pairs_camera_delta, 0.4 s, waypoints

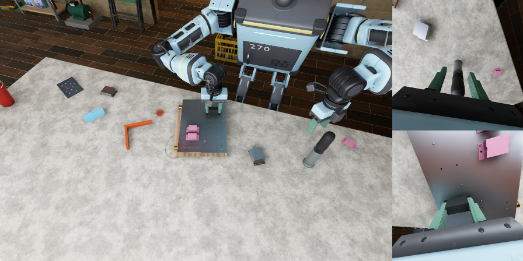R 80 -96 1044, 3 59 81, -100 -1 5, 46. L 436 -14 804, 3 59 80, 91 -36 23, 51. Base. Camera 857, -3 -59 -81

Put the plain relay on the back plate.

R: position x=+0 y=+2 z=+3 grip=-10 | L: position x=+0 y=+0 z=+0 | base forward=+0 left=+0 turn_left=+0.0
